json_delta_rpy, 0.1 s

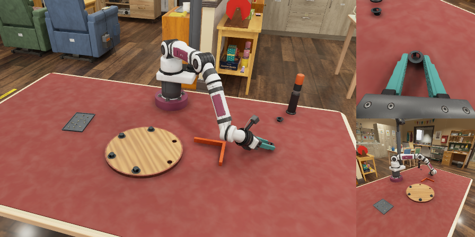R 245 490 13, -56 66 -50, 77 64 0, 32. Camera 1225 368 724, -81 -22 -54, -27 96 1

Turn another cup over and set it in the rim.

{"arm": {"grip": 0.37}}
